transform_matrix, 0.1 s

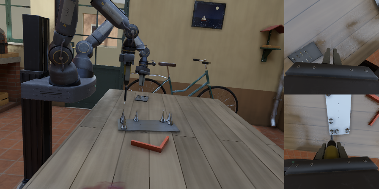R 394 -189 247, -1 5 -100, 16 -98 -6, 35. L 466 230 140, 0 -29 -96, -63 -74 22, 8. Base. Camera 482 -1251 415, 0 97 -23, 100 2 9
right matrix: 0.986 0.164 -0.007 0.394 0.164 -0.985 0.055 -0.189 0.002 -0.055 -0.998 0.247; gripper: 0.035
left matrix: 0.776 -0.630 0.001 0.466 -0.604 -0.744 -0.286 0.230 0.181 0.222 -0.958 0.140; gripper: 0.008
base: 0.000 0.000 0.000

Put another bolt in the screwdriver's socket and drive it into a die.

right matrix: 0.986 0.164 -0.007 0.392 0.164 -0.986 0.002 -0.193 -0.007 -0.003 -1.000 0.205; gripper: 0.000
left matrix: 0.922 -0.386 0.005 0.479 -0.380 -0.910 -0.166 0.287 0.069 0.151 -0.986 0.132; gripper: 0.009
